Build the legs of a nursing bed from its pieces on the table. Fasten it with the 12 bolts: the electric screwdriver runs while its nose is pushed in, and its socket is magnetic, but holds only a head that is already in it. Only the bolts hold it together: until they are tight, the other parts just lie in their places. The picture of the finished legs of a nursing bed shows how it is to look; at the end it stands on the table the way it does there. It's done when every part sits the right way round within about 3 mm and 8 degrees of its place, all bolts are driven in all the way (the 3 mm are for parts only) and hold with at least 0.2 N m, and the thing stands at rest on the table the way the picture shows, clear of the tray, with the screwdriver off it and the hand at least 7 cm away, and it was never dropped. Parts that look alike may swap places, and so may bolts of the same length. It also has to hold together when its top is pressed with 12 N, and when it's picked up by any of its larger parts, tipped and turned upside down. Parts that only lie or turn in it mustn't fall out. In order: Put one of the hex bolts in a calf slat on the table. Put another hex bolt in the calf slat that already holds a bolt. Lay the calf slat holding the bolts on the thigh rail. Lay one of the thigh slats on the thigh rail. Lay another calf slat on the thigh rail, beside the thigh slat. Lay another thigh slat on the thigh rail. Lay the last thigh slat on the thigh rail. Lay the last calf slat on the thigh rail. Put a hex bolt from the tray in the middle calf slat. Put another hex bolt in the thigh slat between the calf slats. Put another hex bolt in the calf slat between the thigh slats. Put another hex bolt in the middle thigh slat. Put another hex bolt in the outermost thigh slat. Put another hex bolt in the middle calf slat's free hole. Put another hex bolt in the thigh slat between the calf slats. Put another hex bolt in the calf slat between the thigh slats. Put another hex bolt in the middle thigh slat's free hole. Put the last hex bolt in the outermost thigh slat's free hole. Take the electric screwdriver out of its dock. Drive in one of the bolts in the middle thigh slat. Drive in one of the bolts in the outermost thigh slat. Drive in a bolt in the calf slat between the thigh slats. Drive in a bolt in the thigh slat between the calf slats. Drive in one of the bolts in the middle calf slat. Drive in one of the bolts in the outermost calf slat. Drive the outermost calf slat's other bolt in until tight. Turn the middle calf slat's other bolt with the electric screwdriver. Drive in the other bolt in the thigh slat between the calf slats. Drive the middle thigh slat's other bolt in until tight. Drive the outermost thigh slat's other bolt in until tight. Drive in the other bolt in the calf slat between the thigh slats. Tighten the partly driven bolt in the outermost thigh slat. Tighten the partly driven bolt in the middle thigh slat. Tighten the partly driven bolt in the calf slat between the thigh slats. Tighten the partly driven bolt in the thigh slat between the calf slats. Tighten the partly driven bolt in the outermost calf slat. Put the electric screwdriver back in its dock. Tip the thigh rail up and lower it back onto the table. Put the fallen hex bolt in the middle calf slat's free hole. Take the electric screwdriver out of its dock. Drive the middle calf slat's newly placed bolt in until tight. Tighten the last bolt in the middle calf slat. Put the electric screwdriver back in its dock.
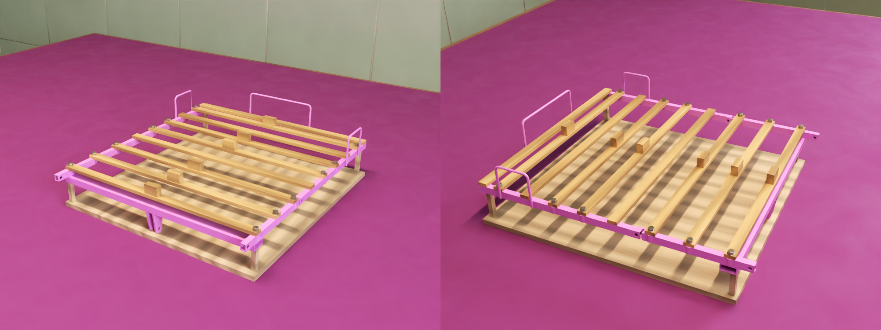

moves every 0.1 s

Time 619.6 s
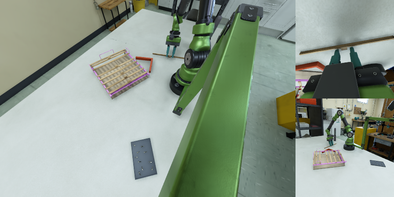C561 R542628412492594466598500478032e552510387

hold
R500502499
R500501500501500500468
R500501500
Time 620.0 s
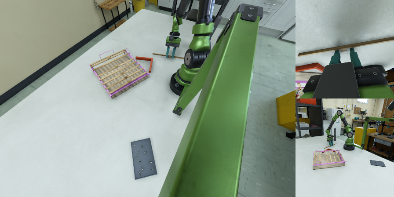C561 R542629412492594466598500478032e552511388

hold
hold
hold
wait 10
R499497500
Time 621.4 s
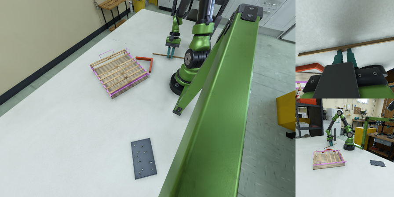C561 R542630412492594467598500478017e552511388

R498492501
R493484507500506500500
R486478515500513500500
R478479524499520500500
